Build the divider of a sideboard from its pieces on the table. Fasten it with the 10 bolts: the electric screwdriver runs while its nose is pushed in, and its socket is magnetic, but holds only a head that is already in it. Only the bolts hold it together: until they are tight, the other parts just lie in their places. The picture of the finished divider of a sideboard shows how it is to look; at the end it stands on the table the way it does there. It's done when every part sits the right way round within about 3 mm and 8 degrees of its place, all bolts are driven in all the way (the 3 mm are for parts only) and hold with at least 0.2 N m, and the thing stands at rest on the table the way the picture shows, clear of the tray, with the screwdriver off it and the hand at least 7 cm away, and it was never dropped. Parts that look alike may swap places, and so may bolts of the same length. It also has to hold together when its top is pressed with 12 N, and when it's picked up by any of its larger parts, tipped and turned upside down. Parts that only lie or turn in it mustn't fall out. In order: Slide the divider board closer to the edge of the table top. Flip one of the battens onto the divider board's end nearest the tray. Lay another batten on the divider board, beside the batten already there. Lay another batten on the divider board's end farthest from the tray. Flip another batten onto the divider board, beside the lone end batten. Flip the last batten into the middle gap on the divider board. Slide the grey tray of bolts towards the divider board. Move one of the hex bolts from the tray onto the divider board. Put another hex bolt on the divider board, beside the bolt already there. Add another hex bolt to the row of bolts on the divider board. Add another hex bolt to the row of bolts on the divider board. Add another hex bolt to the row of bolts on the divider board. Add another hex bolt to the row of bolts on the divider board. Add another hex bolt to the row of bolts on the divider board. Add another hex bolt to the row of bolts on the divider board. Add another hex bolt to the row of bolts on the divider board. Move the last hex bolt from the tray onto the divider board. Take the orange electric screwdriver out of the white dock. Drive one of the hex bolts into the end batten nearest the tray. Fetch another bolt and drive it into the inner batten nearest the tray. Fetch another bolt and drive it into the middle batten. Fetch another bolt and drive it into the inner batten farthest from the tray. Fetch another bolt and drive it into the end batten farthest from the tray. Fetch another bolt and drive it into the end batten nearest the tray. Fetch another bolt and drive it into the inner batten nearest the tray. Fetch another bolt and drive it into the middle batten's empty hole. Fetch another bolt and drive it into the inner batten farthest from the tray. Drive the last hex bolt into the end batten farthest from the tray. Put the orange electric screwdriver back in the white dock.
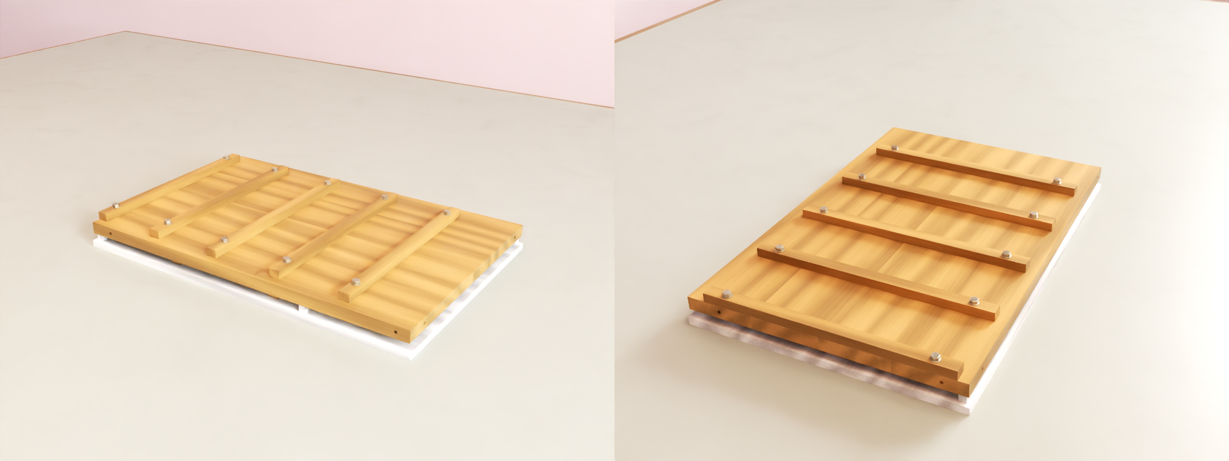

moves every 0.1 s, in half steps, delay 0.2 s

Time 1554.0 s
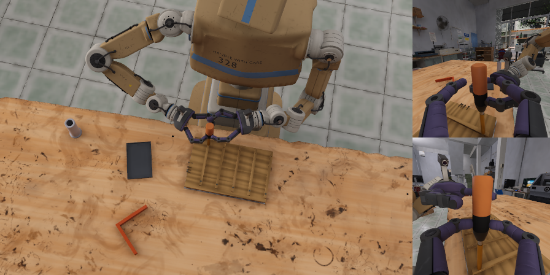C568 R516899411585499447447502415023t500479629i500519630e415874478 L516889414402501480480501598054t500536646i500465646e617922458

R495496485517500489500 L545500509
R492496484517502489500 L530498507
R490496485517502489500
R489498483517500489500
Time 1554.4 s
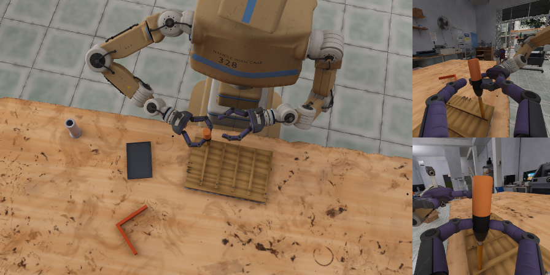C568 R514899408585499447448516416023t500479629i500519630e415874477 L526889415402501480480501598055t500536646i500465646e627922459

R492500484515500490500
R493500486515500490500
R494500488515500490500
R495498491512500494500e500494491
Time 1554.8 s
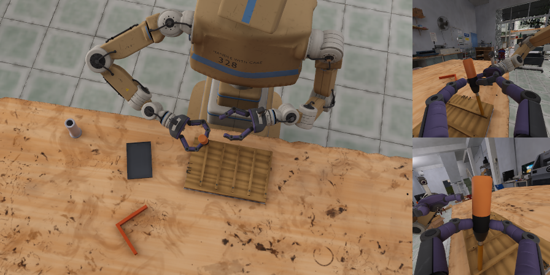C568 R511900404585499447450530419023t500479629i500519630e415874477 L527889415402501480480501598055t500536646i500465646e629921460

R497498495507500496500
R498494496504502498500
R499492498
R500490500
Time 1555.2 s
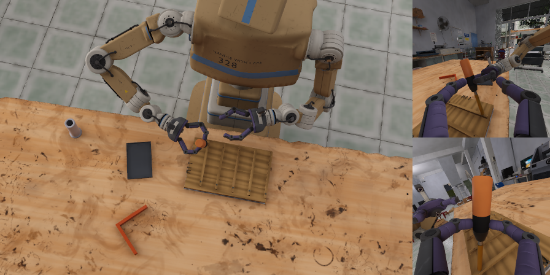C568 R510900402585499447452539421023t500479629i500519630e415873475 L527889415402501480480501598055t500536646i500465646e628922460

R500490500
R502492499
hold
hold
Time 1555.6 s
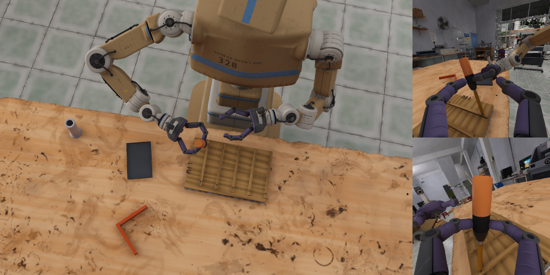C568 R509899402585499447451539422023t500479629i500519630e415873476 L527889416402501480480501598055t500536646i500465646e628922460

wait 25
Rt500513494
hold
hold
R501492502
R500488500e499504507 L500500500t500501500i500499500
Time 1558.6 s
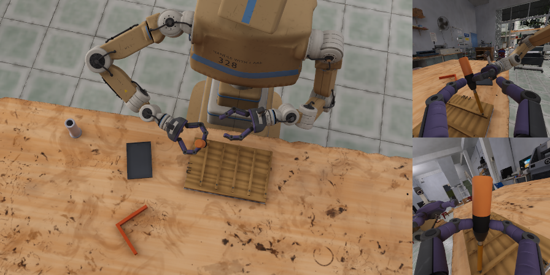C568 R509899401585499447451539422023t500480630i500519630e415873476 L527889415402501480480501598055t500536646i500465646e628922460

R499482498497498504500 L497502499501500497500
R495474498495496507500 L495506498
R489472496489494514500 L492508497501498497500
R485478496480492523500 L487510497500498496500
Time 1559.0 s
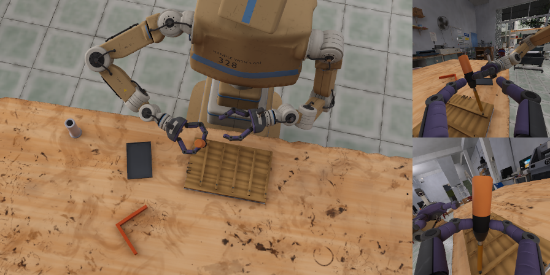C568 R509897401585499447451538421023t500480630i500519630e415873477 L526890415402501480480501598055t500537646i500464646e628922459

R481486498473490531500 L487512497502498495500
R479494502469488536500 L487512497502500495500
R479500502466484539500 L485514496502500495500
R479502499464482540500 L484514495502498495500i500499500
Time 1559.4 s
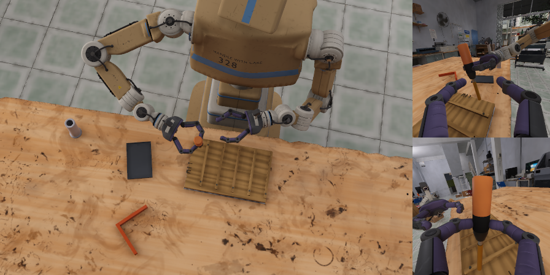C568 R505893400587507451451519415023t500480630i500519630e413867478 L523893414402504479479501598056t500537646i500464646e626922459

R479502499464482540500 L486512494500498496500
R481500503465482538500 L485512496500498496500
R479500502465480538500 L486510498502498495500e479500499
R479502502467478537500 L489512496502498495500
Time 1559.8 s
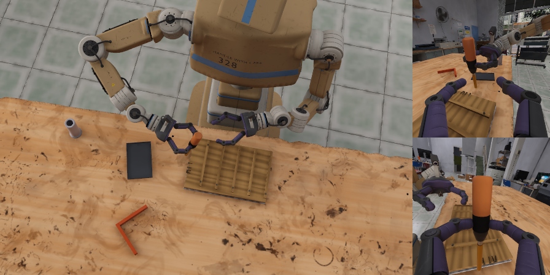C568 R500895401589521459462482409023t500479630i500519630e411861478 L520896413403508478478501598056t500537646i500464646e623922458

R480504501465476538500t500513493 L489512496502500495500
R481506503465474538500 L489512496502500495500t500501500
R481506503466474535500 L489510496500498496500
R481506503466474535500 L487510496500498496500
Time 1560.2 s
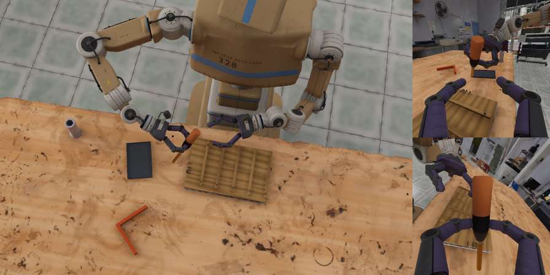C568 R495897401587535465486451414023t500479630i500519630e411857477 L516900412403512478478501597057t500537646i500463646e619922458

R483506502468472534500 L486510494502498495500
R482506500468470534500 L487510493502498495500i500499500
R481506498468470534500 L487512493500500496500
R481506498470470533500 L487512493500500496500
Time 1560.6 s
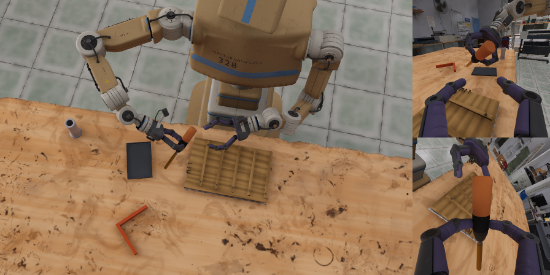C568 R490900401582549472518431430023t500479630i500519630e412852475 L513903410404516477477501597057t500538646i500463646e616922457

R484508499470468533500e512470476 L487512493502498495500
R482510500471466535500 L488512495502498495500e483496497
R482508500472466534500e512472476 L489512496500498496500i500499501
R481512503474464533500 L488514495502498495500
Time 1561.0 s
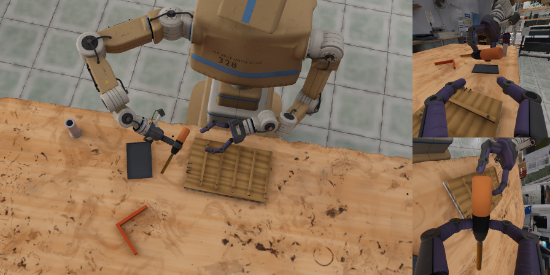C568 R486903401574563477549425456023t500479630i500519630e414847471 L510906408405520476476501597058t500538646i500463646e614920457

R483506502473462531500 L487510496502498495500
R481510503475462531500 L487512497502500495500
R481510503476460532500 L487510496500498496500
R481510503478462531500 L487510493500498496500
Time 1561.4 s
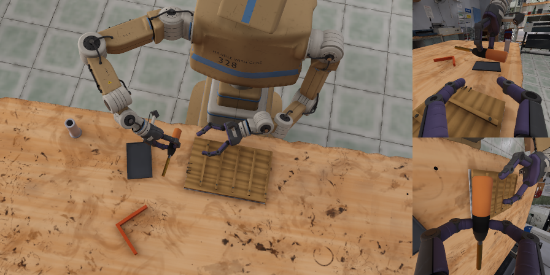C568 R481906401563575481574434488023t500479630i500519630e416842467 L507909407406524476475501597059t500538646i500462647e610921456

R479512504478460531500 L488512495502498495500
R481512503480460532500e519472479 L487512496502498495500
R488506504487472522500 L490508498
R496500502494488510500
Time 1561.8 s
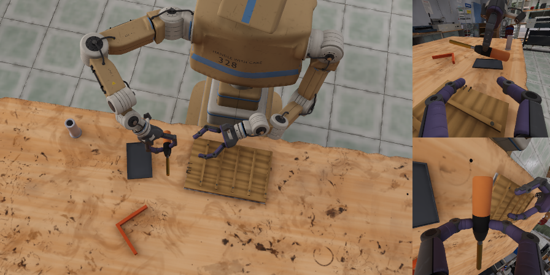C568 R475910401550585483586454522023t500479630i500519630e418838463 L503913405407527475474501597059t500538646i500462647e608920455

hold
hold
hold
R504496503501500502500
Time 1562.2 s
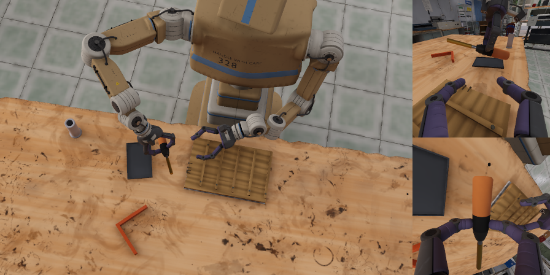C568 R473911401543589484586465536023t500479630i500519630e420835461 L502914405408529475474501596059t500538646i500462647e606920455

R497500504495486512500 L497502499501500497500
R488506504488468522500 L490508498
R484512504485458528500 L487512496500500496500
R482514505487456531500 L485510496500498496500
R482516505489456532500 L485510496502498495500
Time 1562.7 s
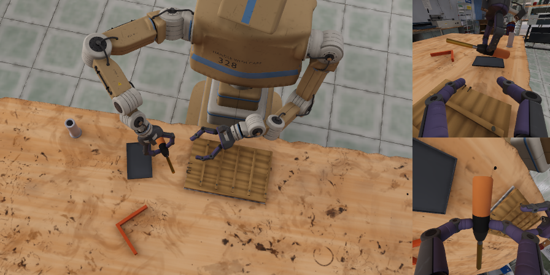C568 R472912401538591485584473547023t500479630i500519630e422833460 L501915404408530475474501596059t500538646i500462647e605920455

R482516505489454532500 L487512496502498495500
R481518503491454531500 L488512495500500496500
R480520501494454532500e530484471 L491512496500500496500e499492485
R483522502496456531500 L495510498e507492483
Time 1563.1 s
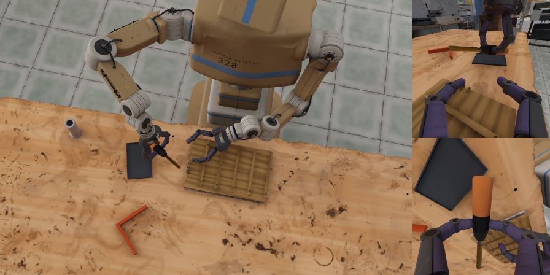C568 R467917402521597487566496575023t500479630i500519630e426830455 L497919403410534474473501596059t500538646i500462647e602919454

R484522504497458530500 L499508498
R488524504499464525500e520514474 L501508502e504498491
R495524503499472521500 L501508502500498500500
R504522503499482512500 L501506502
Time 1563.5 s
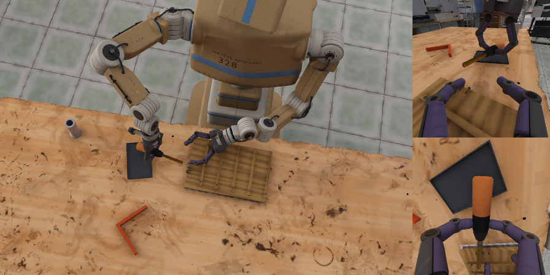C568 R462923402502599487536511593023t500479630i500519630e432828449 L495922402410536474473501596059t500538646i500462647e603918451

R511518504499492507500 L501502502
R512512501499498503500 L503502501
R508506498
R504500500
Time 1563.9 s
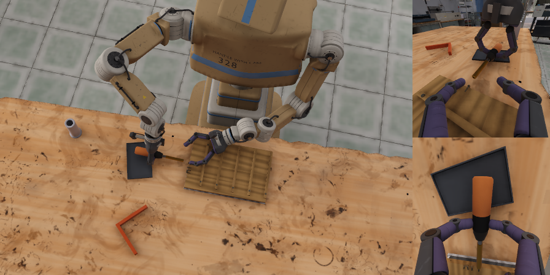C568 R462929402494599487521514597023t500479630i500519630e435831445 L495923402411536473472501596059t500538646i500462647e603918452

L501498502
hold
hold
hold
hold
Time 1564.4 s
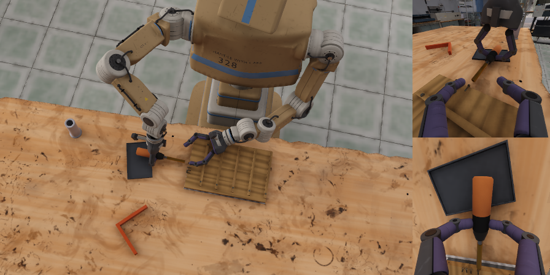C568 R463930401494599486521514597023t500479630i500519630e436832444 L495924402411536473472501596059t500538646i500462647e603918452

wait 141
R504498500 L502500504
R506500499500498500500 L503502505
R509500495500496500500i500480488 L504506507
R508498494 L502508508
R509498495499498498500 L502506504
R510496497 L501504502
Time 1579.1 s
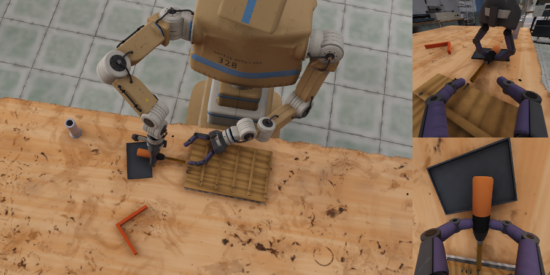C568 R463931401494599487520514597023t500479630i500519630e436832444 L495925403411536473472501596059t500538646i500462647e604918452

hold
R505496502 L502500504
hold
hold
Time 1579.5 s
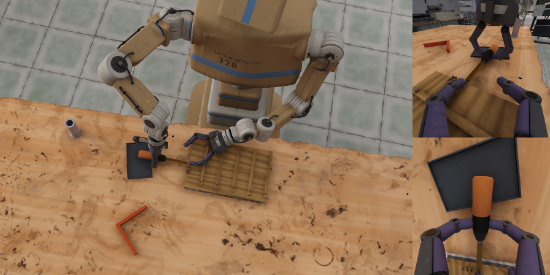C568 R465931400495599486519514597023t500479630i500519630e437833443 L495927403411536473472501596059t500538646i500462647e604919453

R503494501
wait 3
L501500502
L501504502
L504504503
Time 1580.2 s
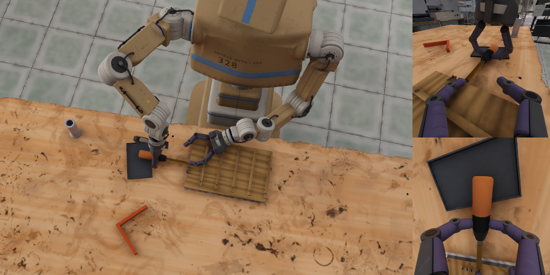C568 R465931400495599486519514597023t500479630i500519630e437833443 L495927403411536473472501596059t500538646i500462647e604919453

L504506503
hold
Li500501499
hold
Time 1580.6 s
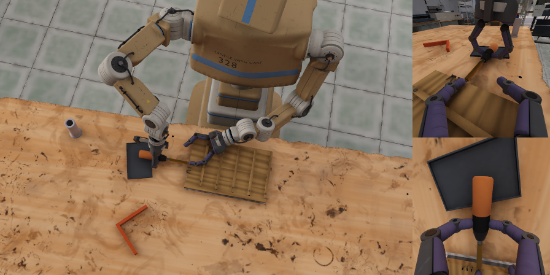C568 R465931400495599486519514597023t500479630i500519630e437833443 L495928403410535473472502596059t500538646i500462647e604919454

hold
hold
hold
Li500501501e488502511
hold
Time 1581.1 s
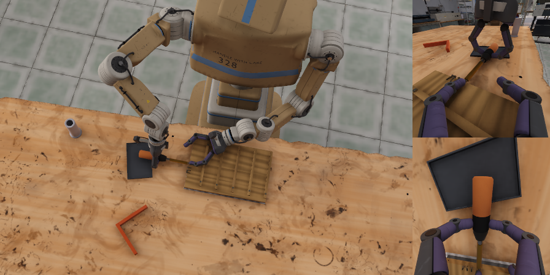C568 R465931400495599486519514597023t500479630i500519630e437833443 L495928403410535473472502596059t500538646i500462646e604919454

L503504501
hold
hold
hold
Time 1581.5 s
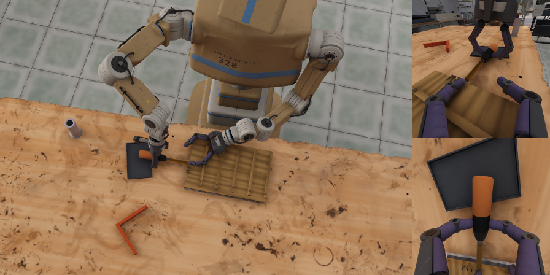C568 R465931400495599486519514597023t500479630i500519630e437833443 L495928403410535473472502596059t500538646i500462647e603919455

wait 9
Li500499500
Li500499500
hold
hold
hold
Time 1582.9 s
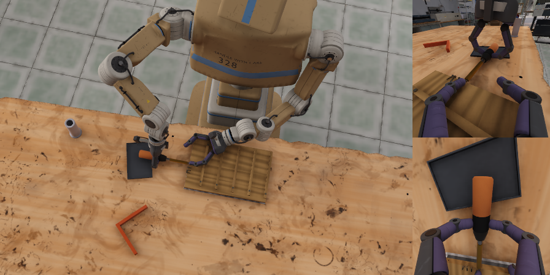C568 R465931400495599486519514597023t500479630i500519630e437833443 L495928403410535473472502596059t500538646i500462646e603919455

Li500501500
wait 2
R502494504
R504494503 Li500500501
R505496502
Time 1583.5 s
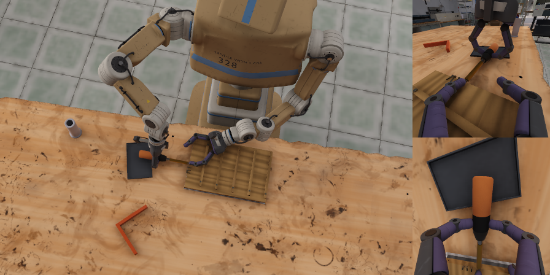C568 R465931400495599486519514597023t500479630i500519630e437833443 L495928403410535473472502596059t500538646i500462646e603919455

hold
R504496500
R504496500
R505496502
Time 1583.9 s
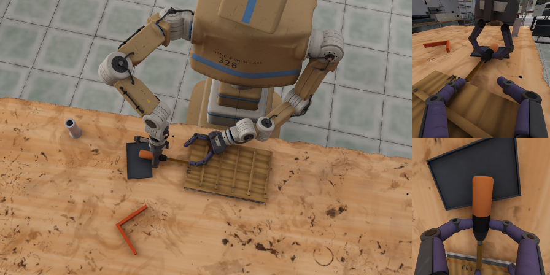C568 R466931400495599486519514597023t500479630i500519630e437833443 L495928403410535473472502596059t500538646i500462647e603919455

hold
hold
R504494500
hold
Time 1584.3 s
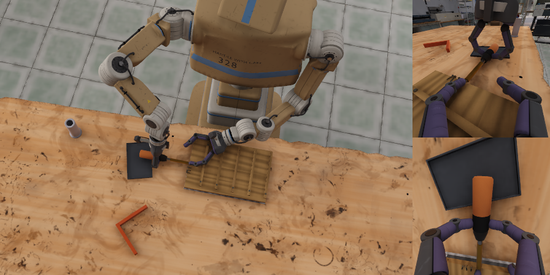C568 R466931400495599486519514597023t500479630i500519630e438833443 L495928403410535473472502596059t500538646i500462647e603919455

hold
hold
Li500501500
hold
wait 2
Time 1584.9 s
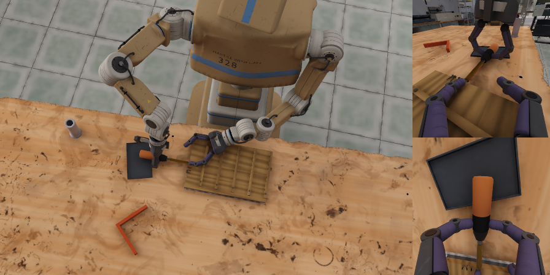C568 R466931400495599486519514597023t500479630i500519630e438833442 L495928403410535473472502596059t500538646i500462647e603919455

Li500500499
hold
hold
hold
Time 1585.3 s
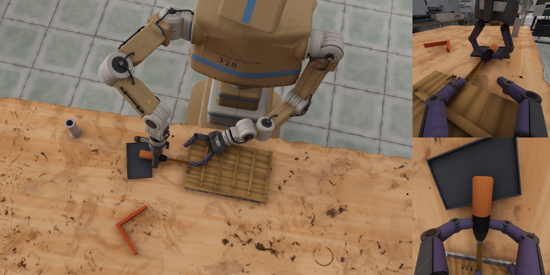C568 R466931400495599486519514597023t500479630i500519630e438833442 L495928403410535473472502596059t500538646i500462647e603919455

Li500500501
hold
Li500501501
hold
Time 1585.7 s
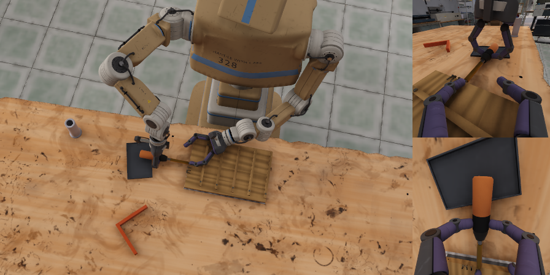C568 R466931400495599486519514597023t500479630i500519630e438833442 L495928403410535473472502596059t500538646i500462646e603919455

hold
hold
Li500501501
hold
hold
hold
hold
hold
Li500501500
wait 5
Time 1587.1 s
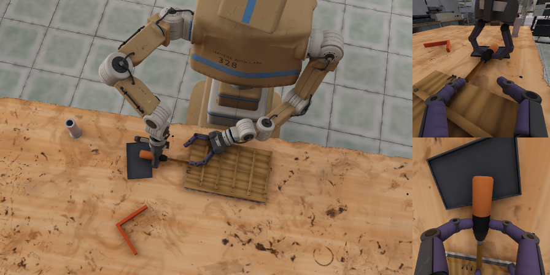C568 R466931400495599486519514597023t500479630i500519630e438833442 L495928403410535473472502596059t500538646i500462647e603919455

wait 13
R501494502
R497494504
R495494503
hold
R498496501
hold
